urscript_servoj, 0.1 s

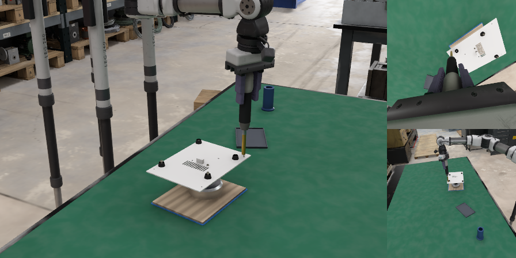R joints 68 99 -91 61 -80 97 23, 745 -388 262, -6 3 -100, -50 -86 0, 34. Torso joints 677. Base. Camera 1157 -1436 670, -43 81 -40, 88 47 -1
servoj([1.1882, 1.7332, -1.5838, 1.0608, -1.4011, 1.6971, 0.4059])
rq_move(177)
set_torso([0.677])
set_base([0.000, 0.000, 0.0000])

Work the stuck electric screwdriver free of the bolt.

servoj([1.1921, 1.7357, -1.5816, 1.0680, -1.4003, 1.6950, 0.4095])
rq_move(254)
